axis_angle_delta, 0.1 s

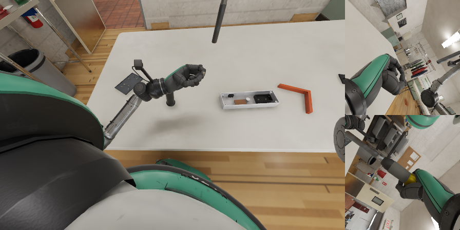R 442 121 515, 57 82 -6, -82 57 -7, 0, tips 35 63 103, 20 36 70, 5 35 70, -9 31 65, -22 30 62. L 414 72 234, -6 -97 24, -100 6 2, 0, tips 18 -39 106, 19 -51 108, 7 -43 70, -10 -41 62, -21 -39 57. Base. Head 26 54. Camera 125 31 500, 41 25 -88, 43 -90 -6

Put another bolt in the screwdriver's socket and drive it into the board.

right position: 0.0 0.0 0.0; rotation: -0.83 0.56 0.00 0.3; thumb: -0.2 0.4 -0.2; index: 0.1 0.8 -1.4; middle: -0.1 0.8 -1.4; ring: -0.1 1.0 -1.1; little: 0.0 0.9 -1.4
left position: -0.7 -0.7 0.1; rotation: -0.65 -0.49 -0.58 2.2; thumb: -0.1 -0.2 -0.1; index: 0.0 0.1 0.0; middle: 0.0 0.0 0.1; ring: 0.0 0.0 0.0; little: 0.0 0.0 0.0
base: 0.0 0.0 0.0
